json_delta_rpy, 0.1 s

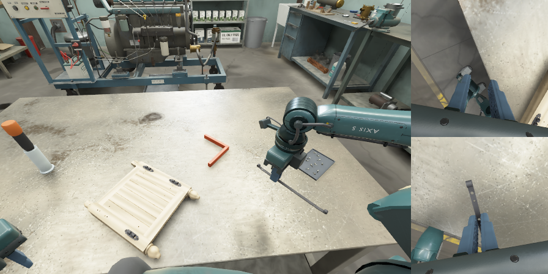R 353 -332 144, 0 0 -100, 39 -92 0, 7. L 352 309 106, -1 -1 -100, 64 -77 0, 30. Base. Head -20 41. Camera 108 -29 580, 71 -26 -66, -34 -94 0

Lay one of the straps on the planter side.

{"right": {"position": {"x": 8.7, "y": 19.1, "z": 0.1}, "rotation": {"roll": -0.1, "pitch": -0.4, "yaw": -4.6}, "grip": 0.00}}
